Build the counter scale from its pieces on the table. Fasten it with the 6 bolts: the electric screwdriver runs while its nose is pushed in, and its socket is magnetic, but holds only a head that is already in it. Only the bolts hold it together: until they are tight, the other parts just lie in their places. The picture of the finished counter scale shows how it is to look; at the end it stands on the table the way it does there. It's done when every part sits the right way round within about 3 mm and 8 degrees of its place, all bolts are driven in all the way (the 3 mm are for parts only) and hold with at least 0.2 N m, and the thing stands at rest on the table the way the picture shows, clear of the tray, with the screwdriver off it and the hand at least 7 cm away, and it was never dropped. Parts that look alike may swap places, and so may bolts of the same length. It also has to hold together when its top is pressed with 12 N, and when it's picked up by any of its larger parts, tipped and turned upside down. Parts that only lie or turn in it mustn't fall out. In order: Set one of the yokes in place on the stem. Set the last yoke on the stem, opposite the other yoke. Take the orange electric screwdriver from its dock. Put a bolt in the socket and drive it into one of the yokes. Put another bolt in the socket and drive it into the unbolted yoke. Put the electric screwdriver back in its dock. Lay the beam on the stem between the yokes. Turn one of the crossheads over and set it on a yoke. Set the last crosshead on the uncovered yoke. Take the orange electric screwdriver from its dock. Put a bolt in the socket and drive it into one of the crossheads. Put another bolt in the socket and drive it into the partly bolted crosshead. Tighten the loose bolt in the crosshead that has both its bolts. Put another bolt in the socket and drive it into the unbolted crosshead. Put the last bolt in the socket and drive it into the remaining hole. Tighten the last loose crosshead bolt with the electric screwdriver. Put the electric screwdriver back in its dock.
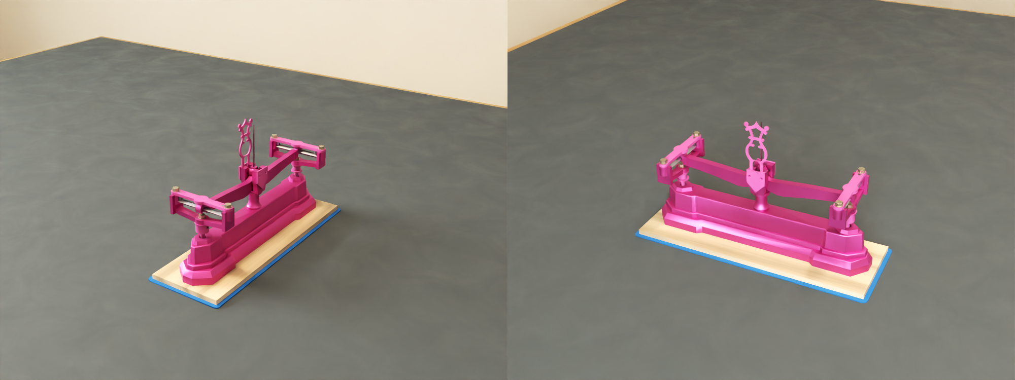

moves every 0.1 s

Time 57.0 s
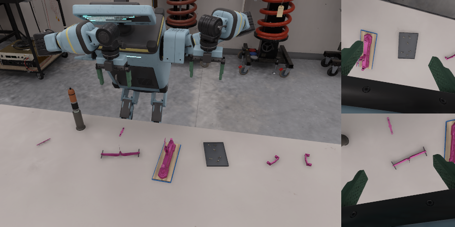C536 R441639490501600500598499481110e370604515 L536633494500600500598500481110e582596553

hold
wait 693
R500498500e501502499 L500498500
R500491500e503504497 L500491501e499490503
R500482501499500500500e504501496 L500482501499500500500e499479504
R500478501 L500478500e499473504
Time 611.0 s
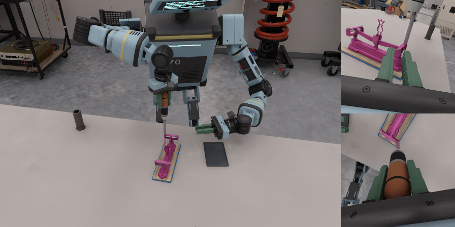C536 R492655473501600500416500446030e420585497 L527686472402500483483499598014e619682548

R500506500
R500506500
R500507500
hold
hold
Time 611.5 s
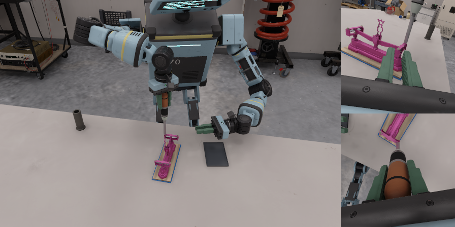C536 R492656473501600500416500446030e420585497 L527686472402500483483499598014e619682549

hold
hold
hold
hold
hold
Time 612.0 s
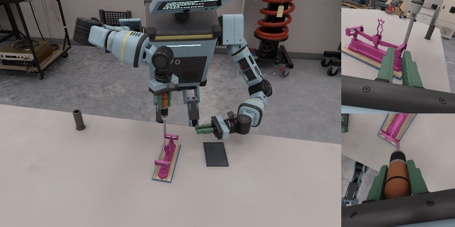C536 R492656473501600500416500445030e420585497 L527686472402500483483499598014e619682549

hold
hold
hold
hold
hold
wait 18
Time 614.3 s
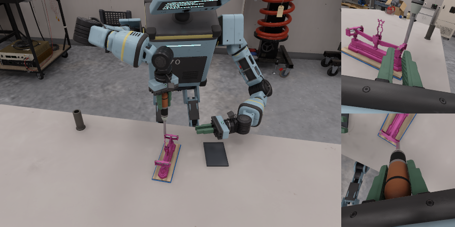C536 R492656473501600500416500446030e420585497 L527686472402500483483499598014e619682548

hold
hold
hold
hold
hold
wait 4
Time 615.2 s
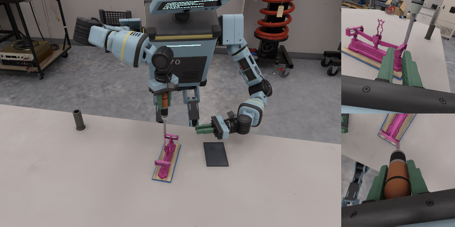C536 R492656473501600500416500446030e420585497 L527686472402500483483499598014e619682548

hold
hold
hold
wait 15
R500505499 L500497500
R500504499 L500491500
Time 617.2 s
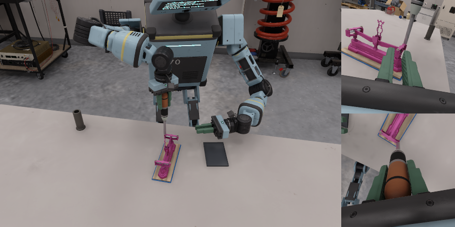C536 R492656473501600500416501446030e420585497 L527685472402500483483499598014e619682548

R500501500 L500485499
R500497500 L500479500e509490495
R500492500 L500477500
R500486500 L500480500
R500478500 L500486500
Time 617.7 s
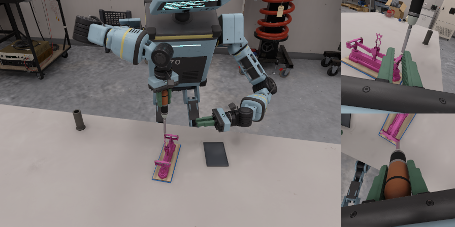C536 R492651473501600500416501446030e420584498 L527675472402500483483499598014e623678546

R500476501 L500493500
R501478501e500489506
R500482500
R500488500
R500494500
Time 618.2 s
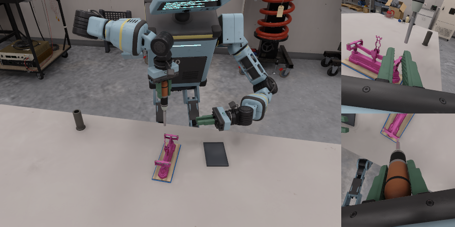C536 R492642473501600500416501446030e420579500 L527674472402500483483499598014e623677546

hold
hold
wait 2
B500500493
B500499478
B500499461
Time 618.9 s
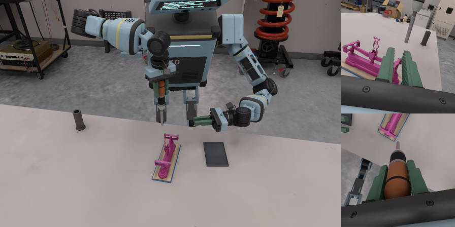C536 R487642474501600500413500450030e417579503 L522674471401500487487499599014e622677543

B499499447
B499499438
B499499434
B499499436
B500498445
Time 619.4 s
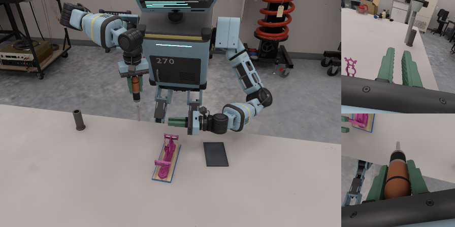C536 R461642483501600500404501471030e400579526 L493674472401500510510499599014e608677519

B500499457
B500499474
hold
hold
hold
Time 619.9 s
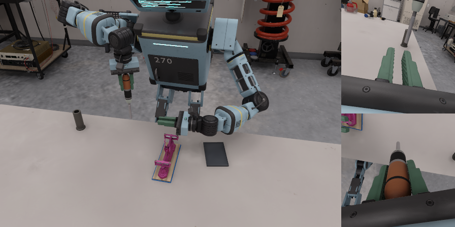C536 R454642487501600500403501477030e394579536 L486674473401500516516499599014e601677511

hold
hold
R500499500
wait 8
R497499501
R492499503
R484499506
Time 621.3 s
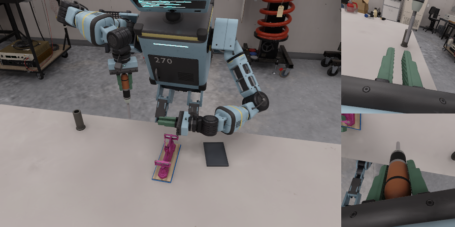C536 R451642487501600500403501477030e393580537 L486674473401500516516499599014e601677511

R475499509
R465499511
R457499514
R454499515e471509533
R453499515
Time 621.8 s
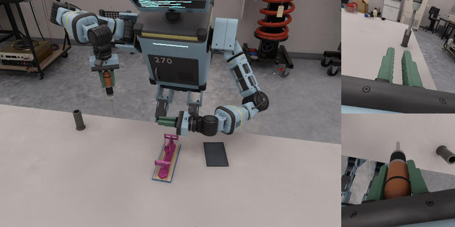C536 R430642494501600499403501477030e379584550 L486674473401500516516499599014e601677511

R454499515
R453500516e475523532
R453500516
R453500516
R454499516
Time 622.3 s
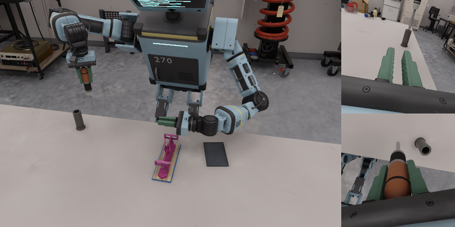C536 R404642503501600499403501477030e367594569 L486674473401500516516499599014e601677511

R454499515
R458499514
R464499512
R472499510
R480499507
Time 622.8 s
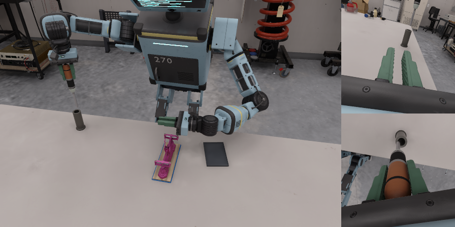C536 R385643510501600499403501477030e363602582 L486674473401500516516499599014e601677511

R489499504500500500500
hold
hold
hold
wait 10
R500500500
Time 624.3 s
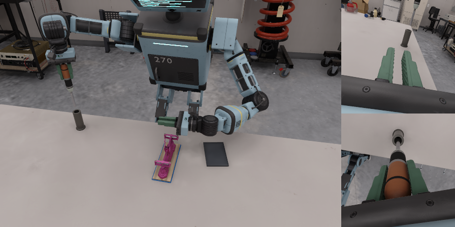C536 R383642511501600499403501477030e362603584 L486674473401500516516499599014e601677511

R500502500
R500507500
R500512500e500501503
R500517500
R501520500
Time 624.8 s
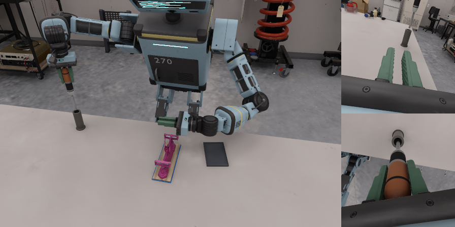C536 R383648510501600499403501477030e362604584 L486674474401500516516499599014e601678511

R501526500
R500531500
R500533500
R500532500
R500529500e499504500
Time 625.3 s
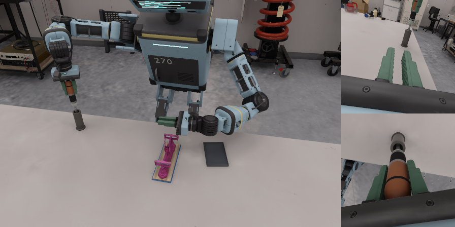C536 R383665510501600499403501477030e361609585 L486674473401500516516499599014e601678511

R500523500
R500517500
R500512501
R500505500
R501502500
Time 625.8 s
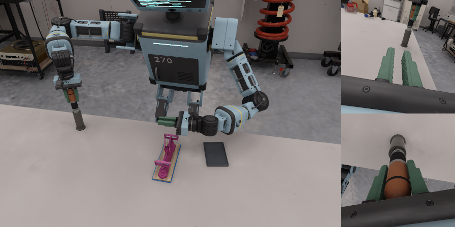C536 R383673510501600499403501477030e361611584 L486674473401500516516499599014e601677511

R500501500
R500501500500500500530
hold
hold
hold
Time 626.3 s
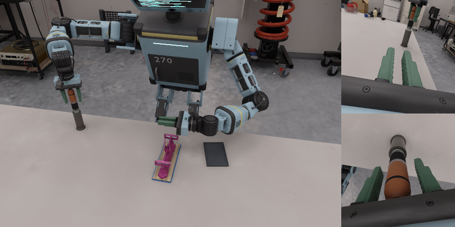C536 R383674510501600499403501477060e361611584 L486674473401500516516499599014e601677511

hold
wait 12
R500499500 L500499500
R500495500 L500494500
R500488500 L500488500
R500479500 L500479500
